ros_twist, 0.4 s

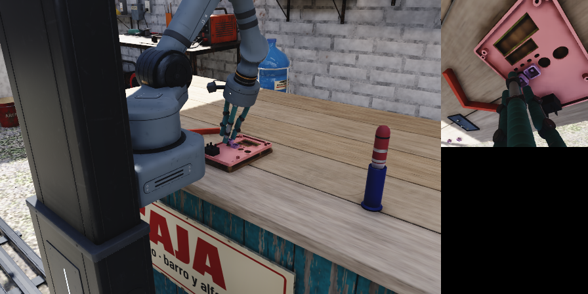R 472 154 814, 0 35 -94, -1 -94 -35, 27. Base. Camera -362 -597 1242, 67 63 -38, 68 -73 -2

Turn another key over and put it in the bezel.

twist: {linear: {x: 0.000, y: 0.000, z: -0.022}, angular: {x: 0.00, y: 0.00, z: 0.00}}
gripper: {position: 0.020}
cmd_vel: {linear: {x: 0.000, y: 0.000}, angular: {z: 0.000}}
